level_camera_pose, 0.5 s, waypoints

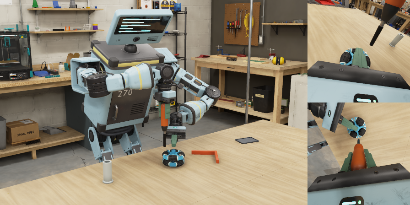R 45 450 1712, 0 100 -1, 61 -1 -80, 34. L 91 606 1753, -11 31 -94, -99 0 11, 0. Base. Camera 707, 0 22 98, 100 1 0
R511612678500600499561499420034 L523652688489531406401500511000 B500500500

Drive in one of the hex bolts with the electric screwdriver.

R513619679500600499562500422000
